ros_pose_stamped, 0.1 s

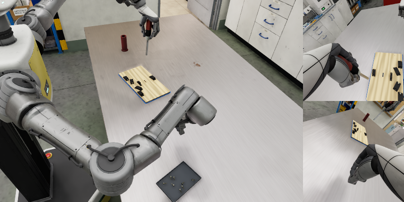R 620 -298 75, -2 0 -100, 1 100 0, 0, tips 19 44 122, 20 56 123, 7 48 69, -11 45 62. L 650 225 251, -14 -5 -99, -85 53 9, 20, tips 15 -30 133, 26 -65 135, 7 -66 134, -11 -46 60. Base. Camera 327 -848 794, 22 70 -67, 95 -30 0
right_pose: {position: {x: 0.6199, y: -0.2980, z: 0.0749}, orientation: {x: -0.007, y: -1.000, z: -0.002, w: 0.011}}
right_gripper: {position: 0.0000}
right_thumb: {thumb_x: 0.0186, thumb_y: 0.0439, thumb_z: 0.1217}
right_index: {index_x: 0.0198, index_y: 0.0556, index_z: 0.1227}
right_middle: {middle_x: 0.0066, middle_y: 0.0476, middle_z: 0.0694}
right_ring: {ring_x: -0.0106, ring_y: 0.0454, ring_z: 0.0621}
left_pose: {position: {x: 0.6501, y: 0.2249, z: 0.2507}, orientation: {x: 0.486, y: -0.871, z: -0.013, w: 0.071}}
left_gripper: {position: 0.0196}
left_thumb: {thumb_x: 0.0153, thumb_y: -0.0300, thumb_z: 0.1334}
left_index: {index_x: 0.0260, index_y: -0.0654, index_z: 0.1353}
left_middle: {middle_x: 0.0066, middle_y: -0.0662, middle_z: 0.1341}
left_ring: {ring_x: -0.0112, ring_y: -0.0462, ring_z: 0.0601}
base: {forward: 0.0000, left: 0.0000, turn_left: 0.000}

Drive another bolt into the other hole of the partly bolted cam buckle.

right_pose: {position: {x: 0.6201, y: -0.2774, z: 0.0689}, orientation: {x: 0.115, y: -0.993, z: -0.005, w: -0.017}}
right_gripper: {position: 0.0004}
right_thumb: {thumb_x: 0.0176, thumb_y: 0.0479, thumb_z: 0.1198}
right_index: {index_x: 0.0199, index_y: 0.0526, index_z: 0.1213}
right_middle: {middle_x: 0.0064, middle_y: 0.0476, middle_z: 0.0694}
right_ring: {ring_x: -0.0105, ring_y: 0.0446, ring_z: 0.0627}
left_pose: {position: {x: 0.6513, y: 0.1730, z: 0.2450}, orientation: {x: 0.518, y: -0.849, z: 0.001, w: 0.109}}
left_gripper: {position: 0.0044}
left_thumb: {thumb_x: 0.0092, thumb_y: -0.0580, thumb_z: 0.1234}
left_index: {index_x: 0.0228, index_y: -0.0495, index_z: 0.1293}
left_middle: {middle_x: 0.0063, middle_y: -0.0564, middle_z: 0.1295}
left_ring: {ring_x: -0.0112, ring_y: -0.0454, ring_z: 0.0607}
